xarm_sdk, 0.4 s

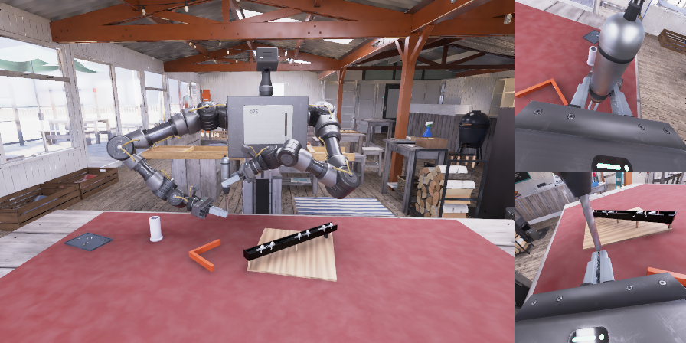R 281 -200 86, 33 91 -24, 94 -34 0, 3. L 286 -192 222, -8 -88 -47, -100 9 0, 35. Base. Camera 1359 -188 527, -96 11 -24, 11 99 0
right.set_servo_cartesian([280.6, -199.8, 86.1, 179.6, -76.4, 70.6])
right.set_gripper_position(21)
left.set_servo_cartesian([285.8, -191.7, 221.6, 179.7, -61.7, -94.7])
left.set_gripper_position(273)
base.move(0.0, 0.0, 0.0)

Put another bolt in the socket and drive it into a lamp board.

right.set_servo_cartesian([281.1, -200.0, 90.7, 179.6, -76.4, 70.6])
right.set_gripper_position(41)
left.set_servo_cartesian([285.5, -191.4, 221.5, 179.6, -61.7, -94.6])
left.set_gripper_position(4)
base.move(0.1, 0.1, 0.0)
